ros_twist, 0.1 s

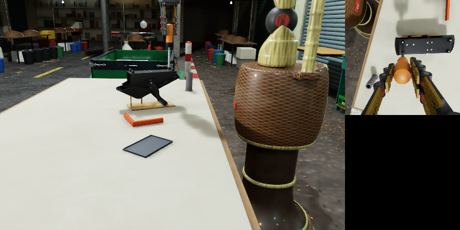R 517 -121 357, -1 1 -100, 91 41 -1, 36. Base. Camera 457 1288 400, 3 -95 -31, -100 -3 1

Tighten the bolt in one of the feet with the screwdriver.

twist: {linear: {x: 0.000, y: 0.005, z: -0.005}, angular: {x: 0.00, y: 0.00, z: 0.00}}
gripper: {position: 0.020}
cmd_vel: {linear: {x: 0.000, y: 0.000}, angular: {z: 0.00}}
